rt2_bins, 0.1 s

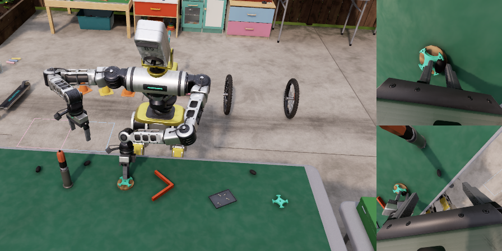R 307 -329 213, 0 2 -100, -58 -81 -1, 110. L 382 -102 32, 34 1 -94, -94 -4 -34, 30. Base. Camera 1525 248 1286, -78 -4 -62, -9 99 5

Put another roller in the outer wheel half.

0 128 129 127 127 129 127 0 128 128 128 128 128 128 185 128 128 128
